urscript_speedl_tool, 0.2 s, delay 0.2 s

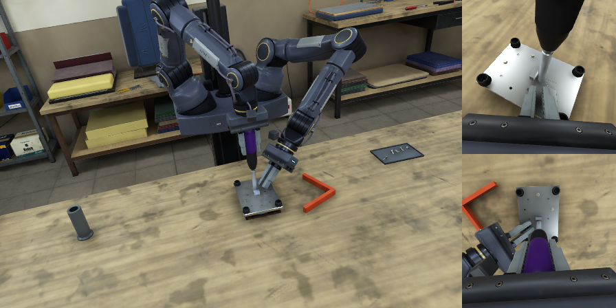R -2 505 891, 1 100 -1, -97 0 -23, 32. L 29 644 904, -60 69 -40, -55 0 83, 9. Base. Camera 688, -6 50 86, 99 12 0

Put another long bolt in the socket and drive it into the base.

speedl(in_tool([0.000, 0.000, 0.000, 0.00, 0.00, 0.00]), a=5) # right
rq_move(255) # right
speedl(in_tool([0.000, 0.000, 0.000, 0.00, 0.00, 0.00]), a=5) # left
rq_move(232) # left
set_base([0.000, 0.000, 0.00])
